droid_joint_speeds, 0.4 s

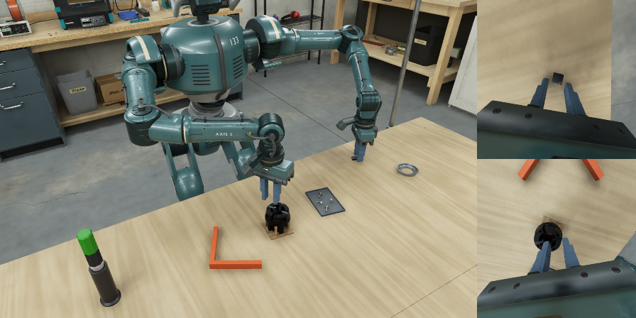R joints 83 16 -89 80 83 -87 124, 505 -39 110, 1 0 -100, -87 -49 -1, 24. L joints 75 79 -101 106 79 -67 91, 373 410 17, 0 0 -100, -88 48 0, 32. Torso joints 357. Base. Camera 1119 -418 721, -75 35 -56, 46 89 -5

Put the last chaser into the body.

[0.00, 0.00, 0.00, -0.01, 0.00, 0.00, 0.00, 0.78, -0.02, -0.02, 0.00, -0.02, -0.01, 0.03, 0.00, 0.71, 0.000, 0.000, 0.000, 0.000]
